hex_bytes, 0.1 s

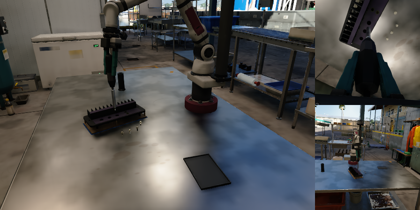R -202 235 894, -11 98 -16, 82 0 -57, 33. Camera 480, -1 40 92, 100 2 0

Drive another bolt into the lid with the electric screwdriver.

8647777C1800800800FFB
